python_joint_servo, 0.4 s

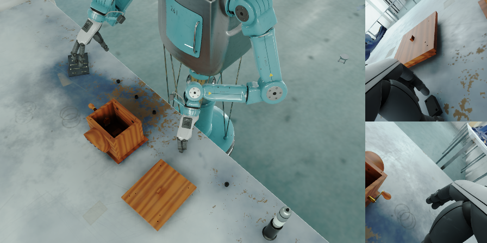R joints 40 20 -32 129 17 -115 42, 450 -144 262, 0 0 -100, 100 0 0, 96, tips 15 -12 123, 21 106 124, 4 106 125. L joints -1 32 -36 119 -18 -85 80, 359 257 16, 4 3 -100, -81 -58 -5, 26, tips 15 -18 124, 15 -76 125, 7 -43 75. Torso joints 345. Base. Camera 803 726 1042, -41 -43 -80, -74 68 1
right.servo_j([0.705, 0.346, -0.558, 2.249, 0.301, -2.012, 0.726])
right.gripper.move(0.096)
right.move_thumb(0.015, -0.012, 0.123)
right.move_index(0.021, 0.106, 0.124)
right.move_middle(0.004, 0.106, 0.125)
left.servo_j([-0.018, 0.565, -0.624, 2.069, -0.314, -1.484, 1.396])
left.gripper.move(0.026)
left.move_thumb(0.015, -0.018, 0.124)
left.move_index(0.015, -0.076, 0.125)
left.move_middle(0.007, -0.043, 0.075)
torso.move(0.345)
base.move(0.000, 0.000, 0.000)

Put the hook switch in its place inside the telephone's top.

right.servo_j([0.707, 0.345, -0.560, 2.247, 0.300, -2.012, 0.726])
left.servo_j([-0.017, 0.561, -0.624, 2.054, -0.314, -1.474, 1.398])
left.gripper.move(0.001)
left.move_thumb(0.015, -0.030, 0.123)
left.move_index(0.016, -0.064, 0.124)
left.move_middle(0.007, -0.043, 0.070)
